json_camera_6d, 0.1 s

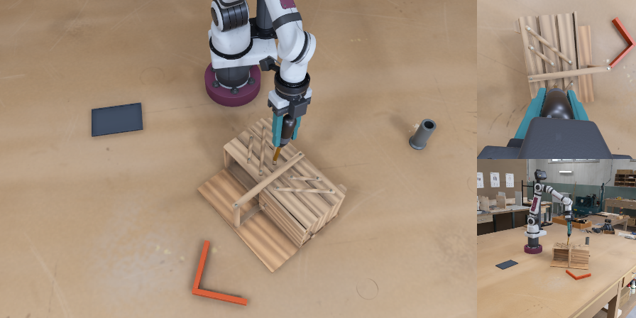R 103 -49 999, -1 64 76, -88 36 -32, 33. Camera 1090, -1 -49 -87
{"arm": {"position": [0.103, -0.049, 0.999], "rotation": [0.482, 0.672, -0.561, -0.876, 0.364, -0.317], "gripper": 0.033}}

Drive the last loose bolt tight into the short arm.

{"arm": {"position": [0.103, -0.048, 1.002], "rotation": [0.481, 0.673, -0.563, -0.877, 0.367, -0.311], "gripper": 0.023}}
